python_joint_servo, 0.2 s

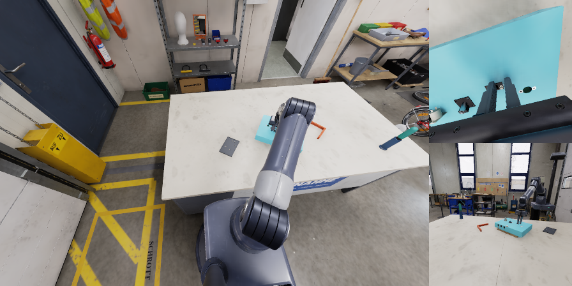R joints 31 76 45 0 46 0, 635 -342 80, 19 -11 -98, 52 86 1, 17. Torso joints 586. Base. Head -6 54. Camera 15 145 843, 58 -6 -81, -10 -99 0
arm.servo_j([0.539, 1.328, 0.786, 0.006, 0.803, -0.001])
arm.gripper.move(0.017)
torso.move(0.586)
base.move(0.000, 0.000, 0.000)
head.move(-0.103, 0.941)

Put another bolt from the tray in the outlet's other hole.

arm.servo_j([0.539, 1.320, 0.795, 0.006, 0.801, -0.001])
